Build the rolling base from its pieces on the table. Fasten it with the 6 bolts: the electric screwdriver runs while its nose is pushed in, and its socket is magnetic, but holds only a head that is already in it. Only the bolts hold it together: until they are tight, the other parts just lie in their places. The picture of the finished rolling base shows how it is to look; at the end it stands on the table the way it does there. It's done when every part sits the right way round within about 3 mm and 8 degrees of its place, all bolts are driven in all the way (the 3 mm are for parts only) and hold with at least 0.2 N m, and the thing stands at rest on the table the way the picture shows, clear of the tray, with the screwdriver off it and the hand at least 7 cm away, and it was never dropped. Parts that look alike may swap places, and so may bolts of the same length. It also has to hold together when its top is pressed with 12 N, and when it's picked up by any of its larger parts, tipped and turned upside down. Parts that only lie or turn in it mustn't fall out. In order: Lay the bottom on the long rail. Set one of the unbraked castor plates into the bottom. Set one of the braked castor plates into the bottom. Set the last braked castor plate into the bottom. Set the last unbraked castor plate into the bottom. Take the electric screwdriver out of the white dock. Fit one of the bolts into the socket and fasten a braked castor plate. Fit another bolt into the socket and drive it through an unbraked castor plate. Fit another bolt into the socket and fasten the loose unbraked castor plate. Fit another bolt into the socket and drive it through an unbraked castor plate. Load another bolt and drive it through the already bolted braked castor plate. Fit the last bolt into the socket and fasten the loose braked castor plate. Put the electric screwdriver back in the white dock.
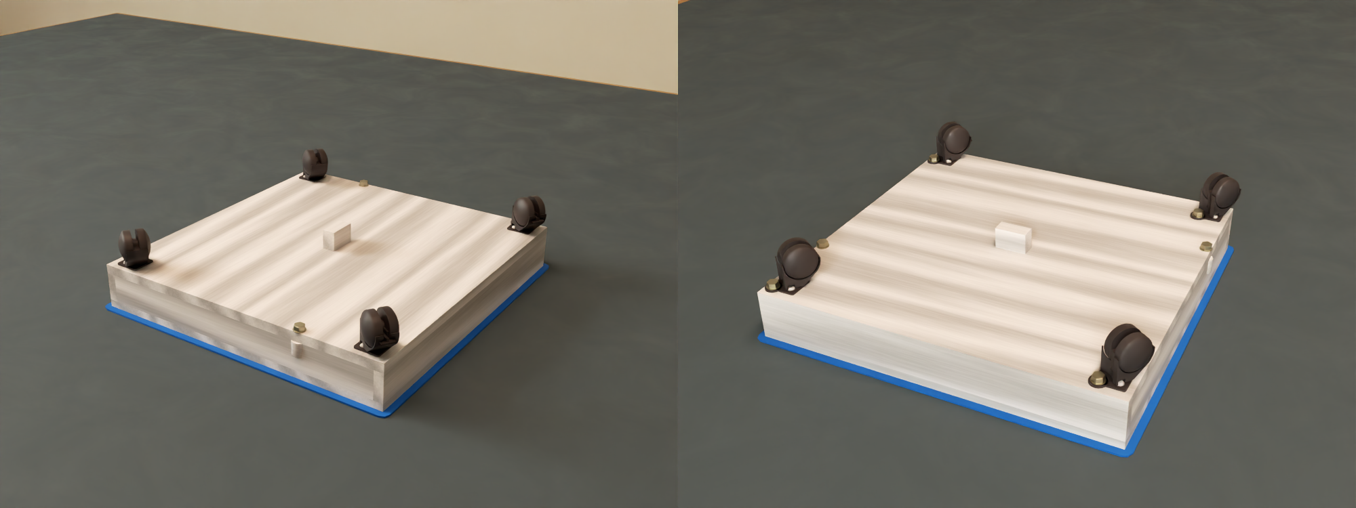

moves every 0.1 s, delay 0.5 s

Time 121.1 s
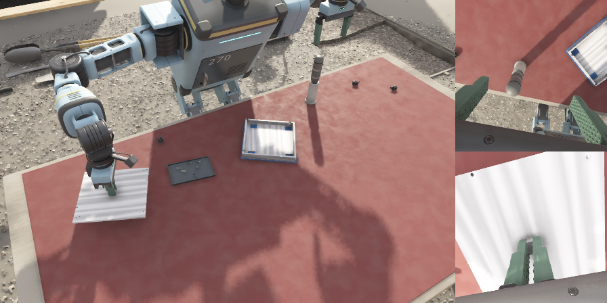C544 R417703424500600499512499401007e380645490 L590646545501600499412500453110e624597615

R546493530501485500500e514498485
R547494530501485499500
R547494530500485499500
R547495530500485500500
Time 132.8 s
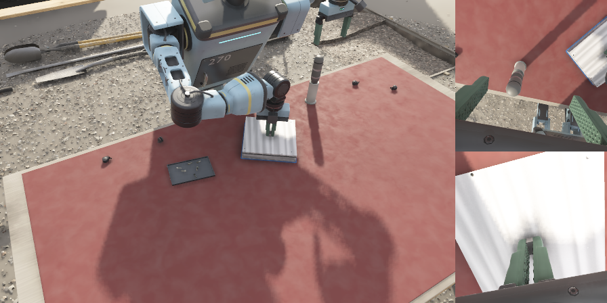C544 R539716499500600501599500489007e470659466 L590646545501600499412500453110e624596616

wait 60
R500500500
R500501501
R500502501
hold
R499501500
R499501499
R500501499
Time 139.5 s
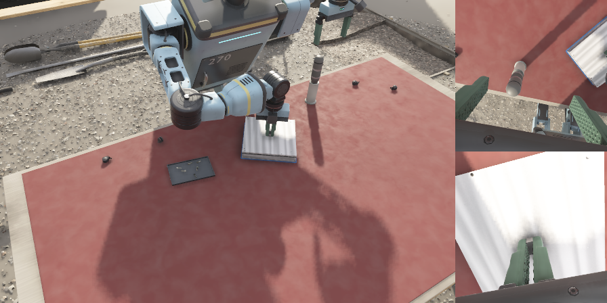C544 R538716499500600501599500489007e469660466 L590646545501600499412500453110e624596615

hold
R501501500
hold
R500501500
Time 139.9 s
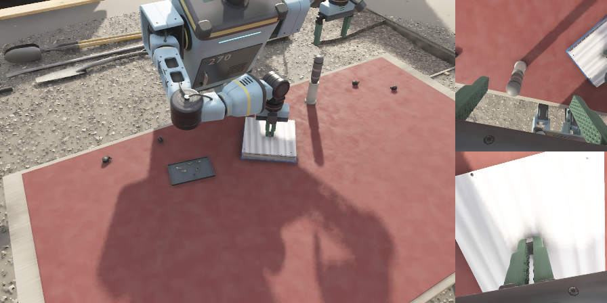C544 R538717499500600501599500489007e469661466 L590646545501600499412500453110e624596615

hold
hold
hold
hold
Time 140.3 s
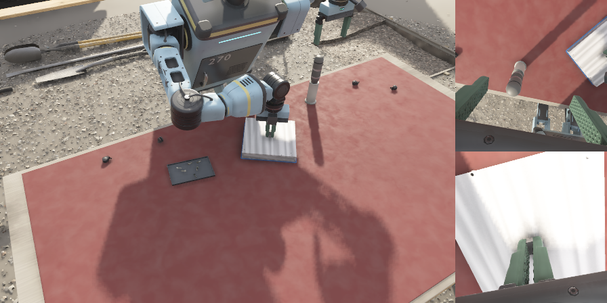C544 R539717499500600501599500489007e469661466 L590646545501600499412500453110e624596615

Re499506501
hold
hold
hold
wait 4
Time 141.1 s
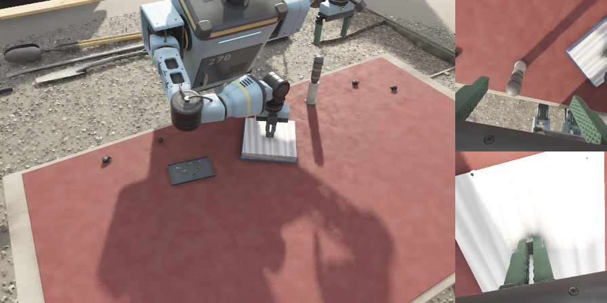C544 R539717499500600501599500489007e469662466 L590646545501600499412500453110e624596615

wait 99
R500501500500500500521
hold
hold
hold
R500497500500500500513
R500489500
R498481500
R492476499500502500500
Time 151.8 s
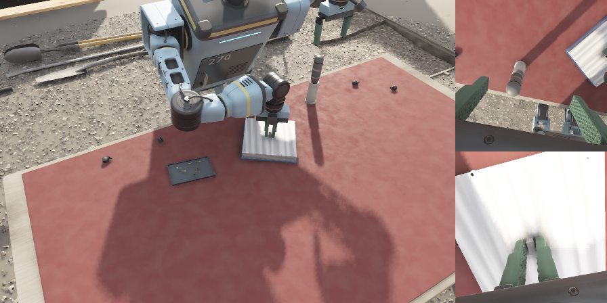C544 R539718499500600501599500489021e469663466 L590646545501600499412500453110e624596615

R484474497501505500500
R472475493503513499500
R462477491504521499500
R456481490506527500500
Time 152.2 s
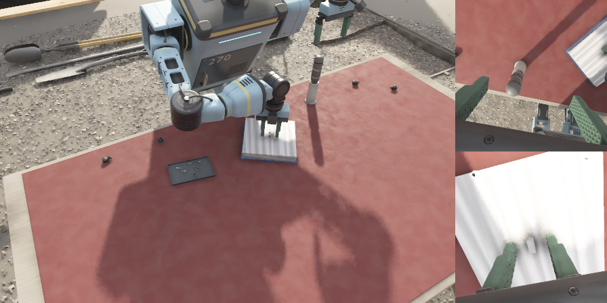C544 R538716499500600501599500489041e469662466 L590646545501600499412500453110e624596615

R454484489507531501500
R453487489507532502500
R452489490508532503500
R452492490508532504500
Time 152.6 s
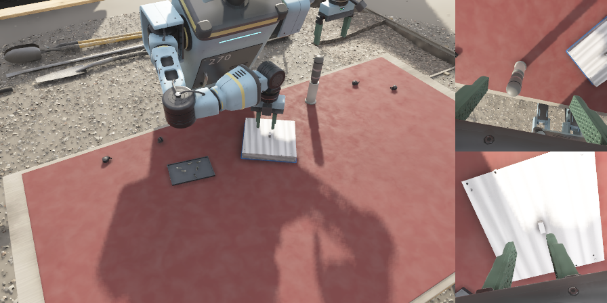C544 R532705498501600502598499480041e463657463 L590646546501600499412500453110e624596616

R452494489508532504500e440492512
R452495489508532505500
R452495489508532506500
R453496489508531507500
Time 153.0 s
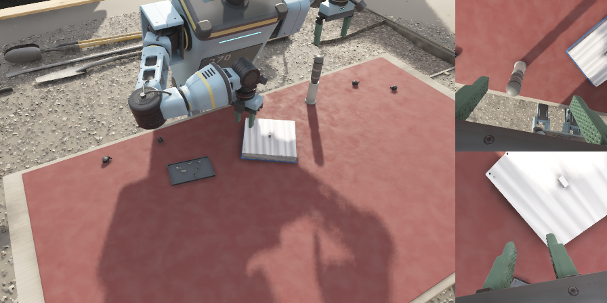C544 R512698494504599511580503440041e439656461 L590646545501600499412500453110e624597616

R453498489509531507500
R453498488509531508500
R452498488509530509500
R452499489509530509500
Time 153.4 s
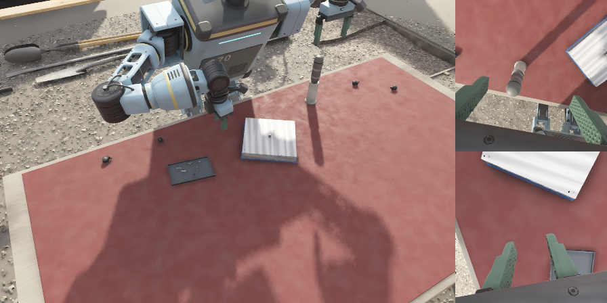C544 R491695490506598520543516411041e413653466 L590646545501600499412500453110e624597615

R451500490509530510500
R451502490509529511500
R451503490510529512500
R452504490510529513500
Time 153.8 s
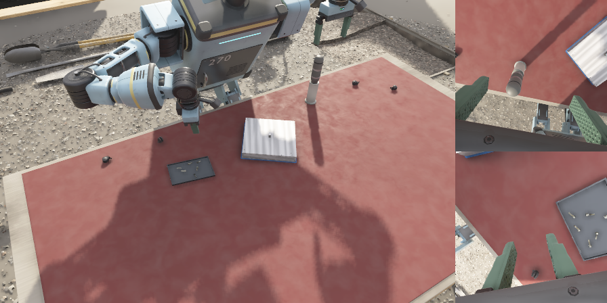C544 R471693485509595530497530405041e391649479 L590646545501600499412500453110e624597616

R451505490510529513500
R452507490510528514500
R452508490510527515500
R453509490510527515500
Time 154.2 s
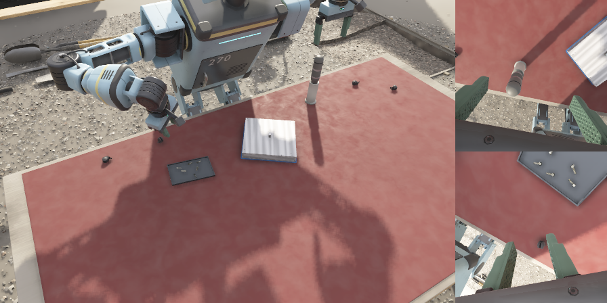C544 R450693481511592538452539421041e376644495 L590646546501600499412500453110e624597616

R453511491511527516500e496499508
R454515494511526517500
R455518495510524516500
R457524496509521515500
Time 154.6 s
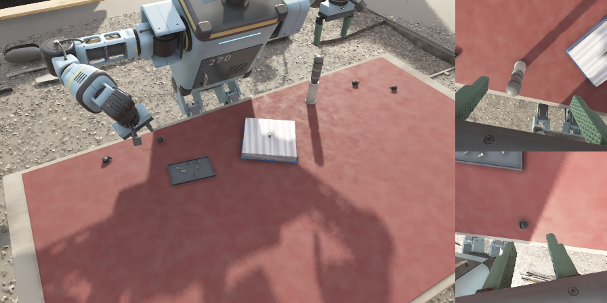C544 R429695477513587547417536456041e370640506 L590646545501600499412500453110e624597616

R464529497507516512500
R476530500504509507500
R487527503502504504500
R496523504
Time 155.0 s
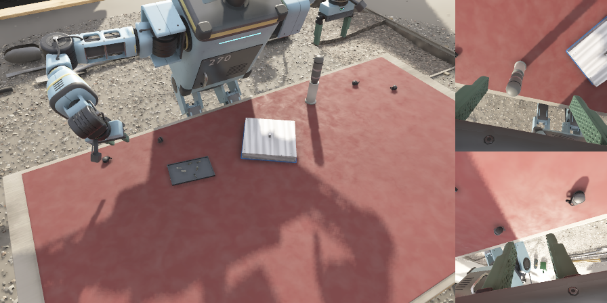C544 R409700474515582556402519499041e368639510 L590646545501600499412500453110e624597616

R500517503
R501509502
hold
R500500500
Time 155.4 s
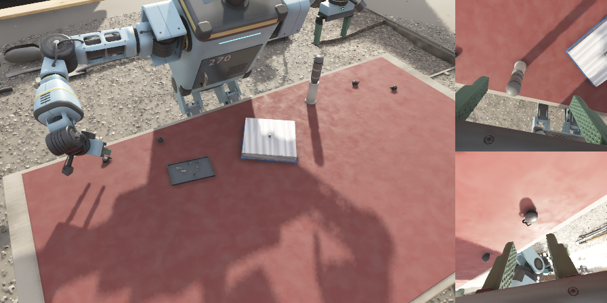C544 R394711473516578561403501524041e369639508 L590646545501600499412500453110e623597616

hold
hold
hold
hold
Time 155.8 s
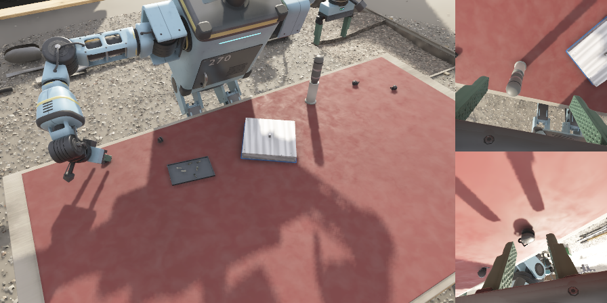C544 R393719474516577561403499525041e369641507 L590646545501600499412500453110e623597616

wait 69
R500500500500500500497
R501502500500499499500
R503505501500498499497
R502508502
R501509502500499500497
R500507502
R501504501500500500497
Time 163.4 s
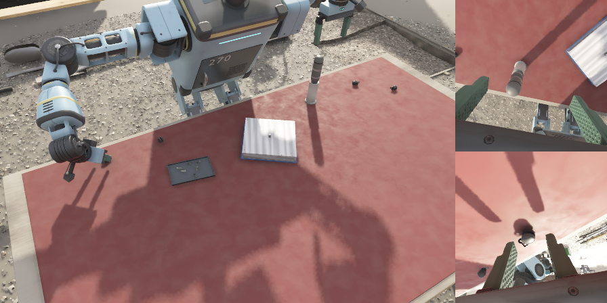C544 R393719474515578561403499525038e369641507 L590646545501600499412500453110e623597615

hold
R500501500500500500497
hold
R500500500500500500497
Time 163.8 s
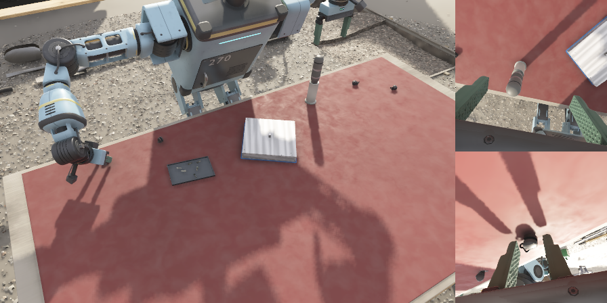C544 R393722475515577562403500523032e370641506 L590646545501600499412500453110e623597615

hold
R500500500500500500497
hold
R500500500500500500497
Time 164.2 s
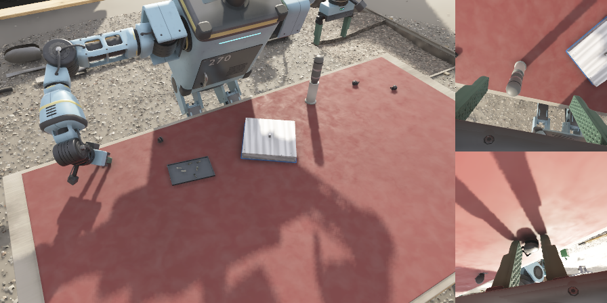C544 R394723475515577562403500523026e370642505 L590646545501600499412500453110e623597615

hold
hold
hold
hold
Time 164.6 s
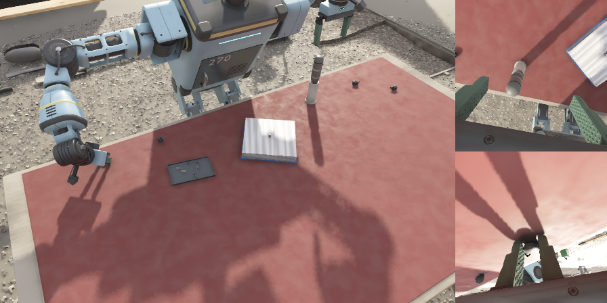C544 R394723475515577562403500523020e370642505 L590646545501600499412500453110e623597615

hold
hold
hold
hold
Re504488494
Le500498500
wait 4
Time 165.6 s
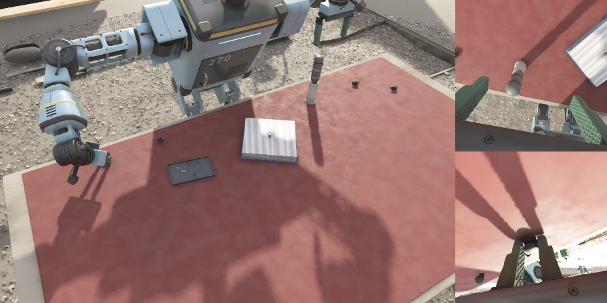C544 R394723475515577562403500523019e370642505 L590646545501600499412500453110e623597615

hold
hold
hold
hold
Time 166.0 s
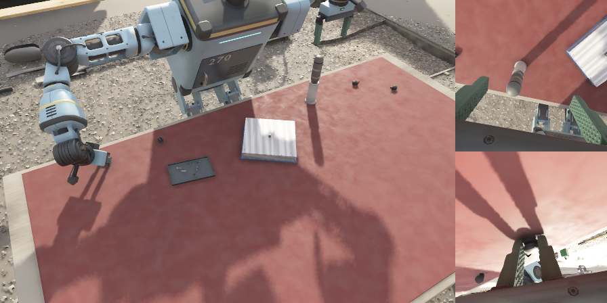C544 R394723475515577562403500523019e371640504 L590646545501600499412500453110e624597616

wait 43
R500497501
R500488501
R502479501e498487505
R507473502500498498500
R515470505499495495500
R527468509498490489500
R534469513497486483500
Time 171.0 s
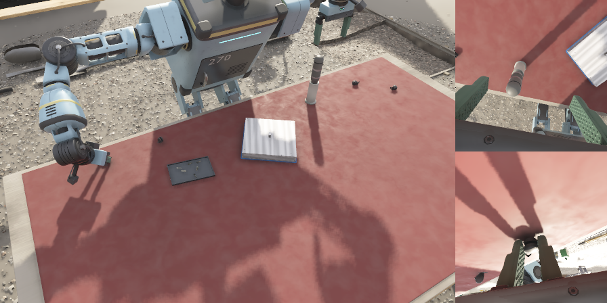C544 R394722476515577562403500523019e370639504 L590646545501600499412500453110e623597616

R538474516497483480500
R541479516496482479500
R543484516495481478500
R543487516495481478500
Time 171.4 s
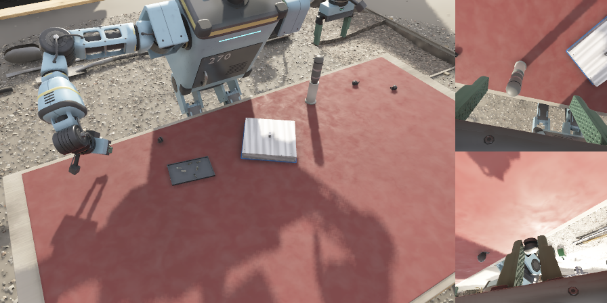C544 R398710477515577561402506518019e369633507 L590646545501600499412500453110e624596615

R543489516495482478500
R543490516494483479500
R544491517494483479500
R545493517493482478500e503514491
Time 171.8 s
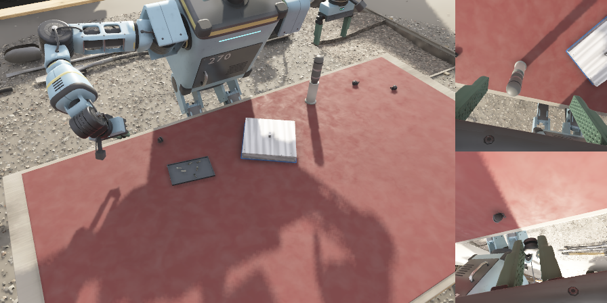C544 R415699484521576561406534491019e368629511 L590646545501600499412500453110e624596616

R545495517493483478500
R545495518493483479500
R545496517492483479500
R546499517491483478500
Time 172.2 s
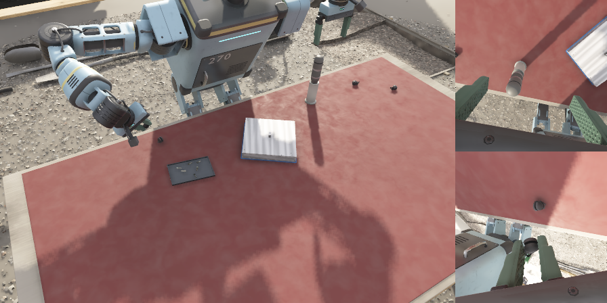C544 R433695491528574561427558463019e368631510 L590646545501600499412500453110e624596616

R546501517491484478500
R545502518491484479500
R543503518491484479500
R542504517490484479500e522524477
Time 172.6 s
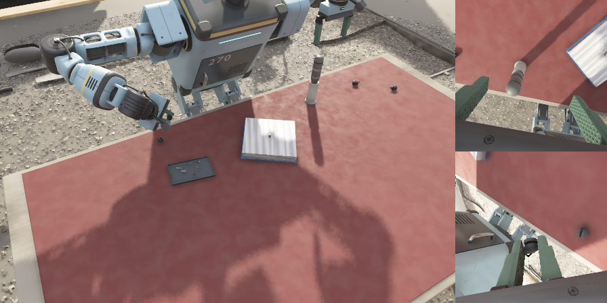C544 R453692498534571562461570441019e370637505 L590645545501600499412500453110e623597616

R543505517490485479500
R544505516490485478500
R544507517489485478500
R544508516488485479500e535530479
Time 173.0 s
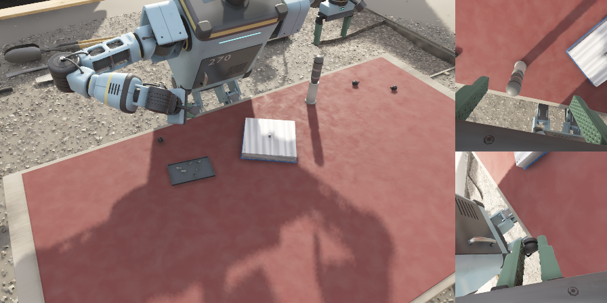C544 R472693505540568562500567426019e376647495 L590646545501600499412500453110e623597615

R543510517488485479500
R543513516488486479500
R543517516488487480500
R541522515489488482500
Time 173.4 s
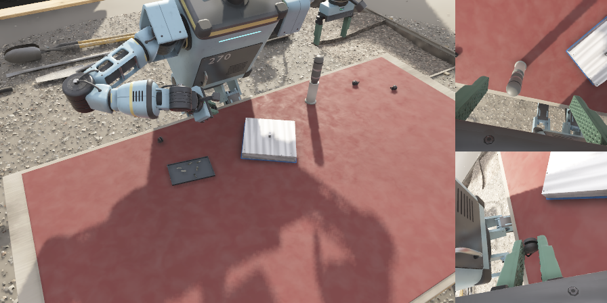C544 R491695512546564562537549421019e387659485 L590646545501600499412500453110e624596615

R533526512492492487500
R522527508496496493500
R511524503498499498500
R503518500e502504502
